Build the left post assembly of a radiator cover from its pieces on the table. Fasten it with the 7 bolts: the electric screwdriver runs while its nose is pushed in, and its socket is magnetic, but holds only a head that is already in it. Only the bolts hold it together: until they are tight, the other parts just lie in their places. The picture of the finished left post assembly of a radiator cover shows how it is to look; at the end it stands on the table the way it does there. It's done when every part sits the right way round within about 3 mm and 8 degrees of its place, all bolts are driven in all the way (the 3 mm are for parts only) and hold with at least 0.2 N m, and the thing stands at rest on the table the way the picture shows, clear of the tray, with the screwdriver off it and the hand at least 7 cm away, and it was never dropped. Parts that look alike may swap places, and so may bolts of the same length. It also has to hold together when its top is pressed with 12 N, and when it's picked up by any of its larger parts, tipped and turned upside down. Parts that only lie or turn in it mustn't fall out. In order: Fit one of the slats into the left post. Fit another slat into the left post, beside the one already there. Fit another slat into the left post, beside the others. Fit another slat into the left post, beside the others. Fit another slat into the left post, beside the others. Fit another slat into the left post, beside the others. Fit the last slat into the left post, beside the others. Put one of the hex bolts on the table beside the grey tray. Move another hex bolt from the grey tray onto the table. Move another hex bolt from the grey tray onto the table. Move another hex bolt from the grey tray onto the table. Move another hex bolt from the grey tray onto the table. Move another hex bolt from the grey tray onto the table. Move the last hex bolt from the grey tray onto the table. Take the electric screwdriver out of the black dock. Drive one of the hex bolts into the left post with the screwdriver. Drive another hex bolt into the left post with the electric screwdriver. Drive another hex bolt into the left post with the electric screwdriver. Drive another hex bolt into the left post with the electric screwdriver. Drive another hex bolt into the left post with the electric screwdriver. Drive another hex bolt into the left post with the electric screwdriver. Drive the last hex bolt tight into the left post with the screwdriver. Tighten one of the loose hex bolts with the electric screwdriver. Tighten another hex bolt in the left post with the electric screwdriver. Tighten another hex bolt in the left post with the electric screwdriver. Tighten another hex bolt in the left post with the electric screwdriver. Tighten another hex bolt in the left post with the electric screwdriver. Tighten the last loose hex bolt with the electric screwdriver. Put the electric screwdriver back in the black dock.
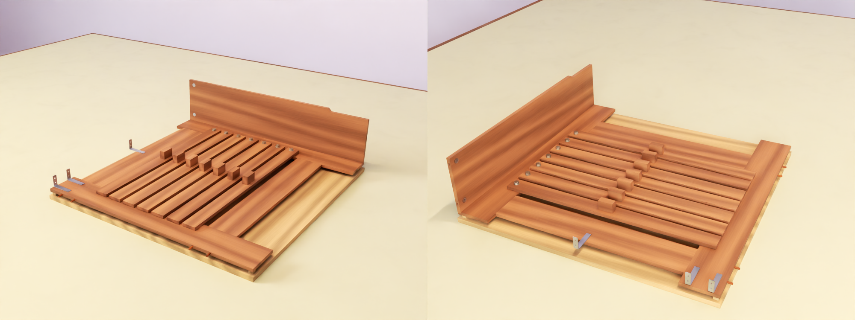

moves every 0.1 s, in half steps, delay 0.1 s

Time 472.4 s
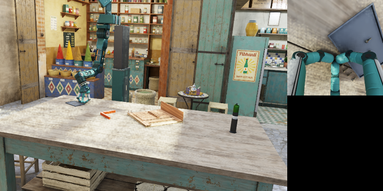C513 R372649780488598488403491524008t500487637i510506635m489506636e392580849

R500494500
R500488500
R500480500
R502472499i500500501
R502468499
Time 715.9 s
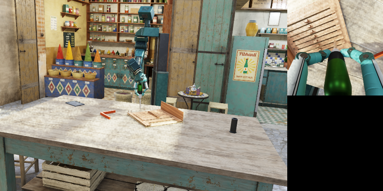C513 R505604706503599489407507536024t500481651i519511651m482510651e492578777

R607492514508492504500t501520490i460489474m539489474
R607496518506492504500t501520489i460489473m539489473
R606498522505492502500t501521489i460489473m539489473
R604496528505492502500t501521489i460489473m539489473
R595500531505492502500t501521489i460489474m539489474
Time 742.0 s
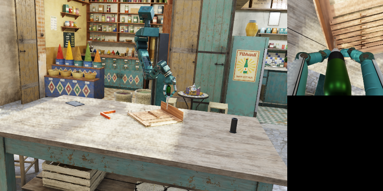C513 R554608718499600498403499526024t500481651i519511651m482510651e517577780

R457474486499504498500t501522488i461489474m538489475
R430488477497506499500t501522488i461489474m538488475
R409498472497508499500t501522488i461489474m538488475
R399502474499510496500t501522488i461489474m538488475
R396506479499510496500t501522488i461489474m538489475
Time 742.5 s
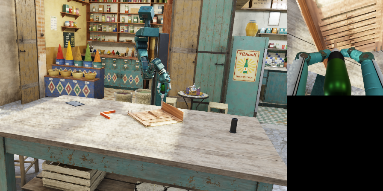C513 R537604713500600496405501531024t500481651i519511651m482510651e507577777

R397508487497508497500t501522488i461489474m538488475
R394510490495508498500t501522488i461489474m538488475
R388512490494508496500t501522488i461489474m538488475
R387512493494508496500t501522488i461489474m538488475
R387510495492508496500t501522488i461489474m538488475
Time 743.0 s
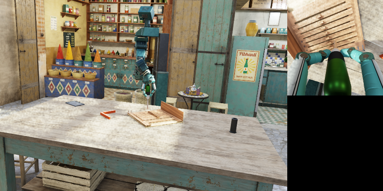C513 R511607709503600493408506538024t500481651i519511651m482510651e494580779

R391510500492508495500t501522488i461489474m538488475
R393510505489508493500t501522488i461489474m538488475
R393512512487508494500t501522488i461489474m538488475
R392512514483508494500t501522488i461489474m538488475
R393512516480508492500t501522488i461489474m538488475
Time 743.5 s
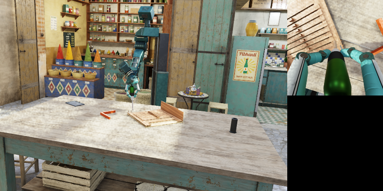C513 R478611710508598482412516544024t500481651i519511651m482510651e475584786

R395510515478510493500t501522488i461489474m538488475
R396510524477510496500t501522488i461489474m538488475
R395510533475510496500t501522488i461488474m538488475
R396506543475510495500t501522488i461488474m538488475
R397504549475512496500t501522488i461489474m538488475
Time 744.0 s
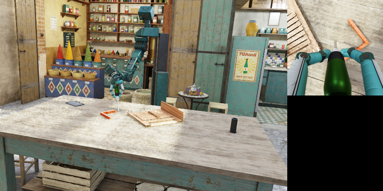C513 R450614715512591460417531546024t500481651i519511651m482510651e463589799

R401502554476514498500t501522488i461489474m538488475
R408500557476514498500t501522488i461488474m538488475
R415504564478514499500t501522488i461488474m538488475
R421510570481516501500t501522488i461488474m538488475
R428516576481516501500t501522488i461488474m538488475
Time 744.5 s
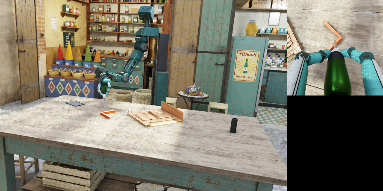C513 R426614728508581441423542548024t500481651i518511651m482510651e458592811

R432520583483518500500t501522488i461488474m538488475
R438522587485518499500t501522488i461488474m538488475
R443522587485520499500t501522488i461488474m538488475
R449520592485522499500t501522488i461488474m538488475
R454520596485524501500t501522488i461488474m538488475
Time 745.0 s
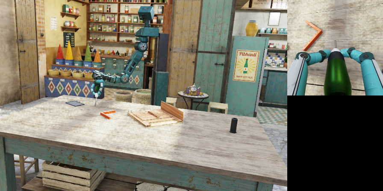C513 R408620750497570428432551552024t500481651i518511651m482510651e458597826

R458520599485526501500t501522487i461488474m538488475
R460520600484528502500t501522487i461488474m538488475
R463522603484532502500t501522488i461488474m538488475
R465522602484534502500t501522488i461488474m538488475
R469520601484536504500t501522488i461489474m538488475
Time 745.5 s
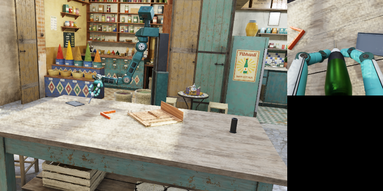C513 R395626780475556421448560560024t500481651i518511651m482510651e467602840

R471518600484538504500t501522488i461489474m538488475
R475518593486536503500t501522488i461488474m538488475
R477520583488534502500t501522488i461488474m538488475
R484520568492530503500t501522488i461488474m538488475
R488520554494526502500t501522488i461489474m538488475
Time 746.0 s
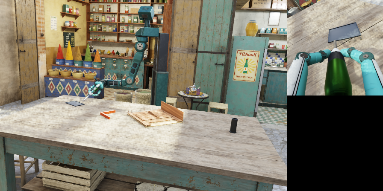C513 R387631805448545427467568565024t500481651i518511651m482510651e475604845

R490520536496518501500t501522488i461488474m538488475
R492524518498510501500t501522488i461488474m538488475
R493516505t501522488i461488474m538488475
R496506501500502500500t501522488i461488474m538488475
Rt501522488i461488474m538488475
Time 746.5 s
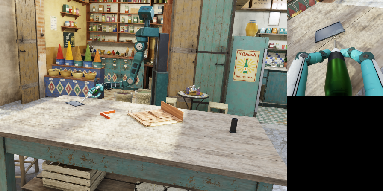C513 R384636811440542432473569567024t500481651i518511651m482510651e476604846

Rt501522488i461488474m538488475
Rt501522488i461488474m538488475
Rt501522488i461488474m538488475
Rt501522488i461488474m538488475
Rt501522488i461488474m538488475
Rt501522488i461488474m538488475
Rt501522488i461488474m538488475
Rt501522488i461489474m538488475
Rt501522488i461489474m538488475
Rt501522488i461488474m538488475
Rt501522488i461488474m538488475
Rt501522488i461488474m538488475
Rt501522488i461489474m538488475
Rt501522488i461489474m538488475
Rt501522488i461489474m538488475
Rt501522488i461488474m538488475
Rt501522488i461488474m538488475
Rt501522488i461489474m538488475
Rt501522488i461489474m538488475
Rt501522488i461489474m538488475
Rt501522488i461489474m538488475
Rt501522488i461489474m538488475
Rt501522488i461489474m538488475
Rt501522488i461489474m538488475
Rt501522488i461489474m538488475
Rt501522488i461489474m538488475
Rt501522488i461489474m538488475
Rt501522488i461489474m538488475
Rt501522488i461489474m538488475
Rt501522488i461489474m538488475
R499498496t501522488i461489474m538488475
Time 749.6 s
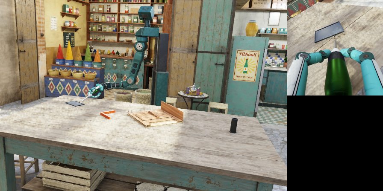C513 R384636811439542433474569567024t500481651i518511651m482510651e476604846

R493500494t501522488i461489474m538488475
R492500490t501522488i461489474m538488475
R492500490t501522488i460489474m538488475
R494502489t501522488i461489474m538488475
R494502489501498497500t501522488i461489474m538488475
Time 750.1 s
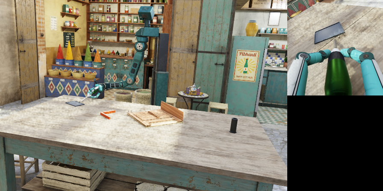C513 R382637809439542433474569567024t500481651i518511651m482510651e474604846

R495502493t501522488i461489474m538488475
R497500499500500500500t501522488i460489474m538488475
R497500499t501521488i461489474m538488475
Rt501521488i461489474m538488474
R497498497t501521488i461489474m538488475
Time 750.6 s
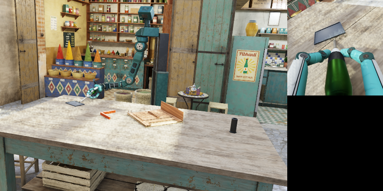C513 R381637808440543432474570567024t500481651i518511651m482510651e473603846

R496498495t501521488i460489474m538488475
R496498495i460489474m538488475
R496498495t501521488i461489474m538488474
R496498495t501521488i461489474m538488474
R496498495i461489474m538488475
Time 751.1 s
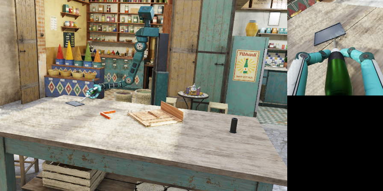C513 R380637807440543432474570567024t500481651i518511651m482510651e472603846

Ri460489474m538488475
R499498498i460489474m538488475
R499498498496502495500i461489474m538488475
R499498498491506488500t501521488i461489474m538488474
R499498498489508487500t501521488i461489474m538488474
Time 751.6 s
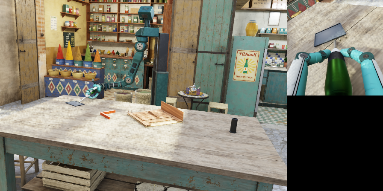C513 R379637806440543432478572565024t500481651i518511651m482510651e472603845

R501496497490508489500t501521489i460489474m538488475
R499496498500500500500t501521489i461489474m538488475
R499496498511492513500t501521488i461489474m538488474
R499496498518488521500i460489474m538488475
R499498498520486525500t501521488i461489474m538488474
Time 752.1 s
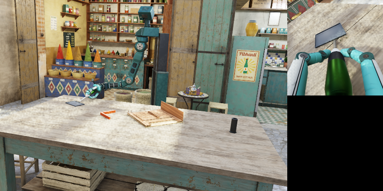C513 R380636805440543432476571566024t500481651i518511651m482510651e472603845

R500498500513490517500t501521489i461489474m538488475
R500498500503496503500t501521489i460489474m538488475
R500498500495504493500i460489474m538488475
R500498500489508487500i460489474m538488475
R502498499490506489500t501521488i461489474m538488474
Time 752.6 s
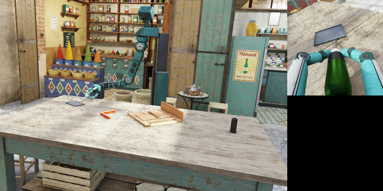C513 R379636805440543432470566569024t500481651i518511651m482510651e470603845

R503498501t501521488i461489474m538488474
R504498505i460489474m538488475
R507498508t501521489i460489474m538488475
R511496513t501521489i461489474m538488475
R513496517t501521488i461489474m538488474
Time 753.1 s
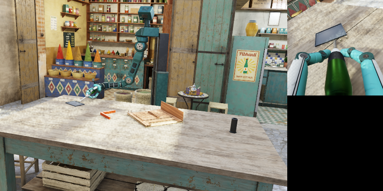C513 R380636806440543432474570567024t500481651i518511651m482510651e472603845

R513496517i460489474m538488475
R511498513t501521489i460489474m538488475
R507498508t501521489i460489474m538488475
Rt501521488i461489474m538488474
Rt501521488i461489474m538488474
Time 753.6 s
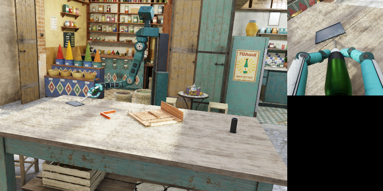C513 R383635810440543432474570567024t500481651i518511651m482510651e474604846

Rt501521489i460489474m538488475
Rt501521489i460489474m538488475
Rt501521489i460489474m538488475
Rt501521488i461489474m538488474
Rt501521488i461489474m538488474
Rt501521489i460489474m538488475
Rt501521489i460489474m538488475
Rt501521489i460489474m538488475
Rt501521488i461489474m538488474
Rt501521488i461489474m538488474
Rt501521489i460489474m538488475
Rt501521489i460489474m538488475
Rt501521489i460489474m538488474
Ri461489474m538488474
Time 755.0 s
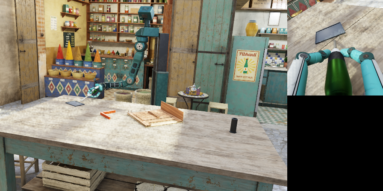C513 R383635810440542432474570567024t500481651i518511651m482510651e474604846

Rt501521488i461489474m538488474
Rt501521489i460489474m538488475
Rt501521489i460489474m538488475
Rt501521489i460489474m538488474
Rt501521489i461489474m538488474
Ri461489474m538488474
Ri460489474m538488474
Rt501521489i460489474m538488475
Ri460489474m538488474
Ri461489474m538488474
Ri461489474m538488474
Rt501521489i460489474m538488474
Rt501521489i460489474m538488474
Rt501521489i460489474m538488474
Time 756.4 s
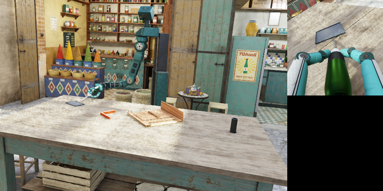C513 R383635810440542432474570567024t500481651i518511651m482510651e474604846

Ri461489474m538488474
Ri461489474m538488474
Rt501521489i460489474m538488474
Rt501521489i460489474m538488474
Rt501521489i460489474m538488474
Ri461489474m538488474
Ri461489474m538488474
Rt501521489i460489474m538488474
Rt501521489i460489474m538488474
Rt501521489i460489474m538488474
Rt501521489i461489474m538488474
Rt501521489i461489474m538488474
Rt501521489i460489474m538488474
Rt501521489i460489474m538488474
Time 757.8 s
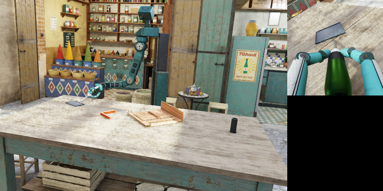C513 R383635810440542432474570567024t500481651i518511651m482510651e474604846

Rt501521489i460489474m538488474
Rt501521489i461489474m538488474
Rt501521489i461489474m538488474
Rt501521489i460489474m538488474
Rt501521489i460489474m538488474
Rt501521489i460489474m538488474
Rt501521489i461489474m538488474
R500496500t501521489i461489474m538488474
R502486495502498499500t501521489i460489474m538488474
R507474485502494499500t501521489i460489474m538488474
R510468464504484499500t501521489i460489474m538488474
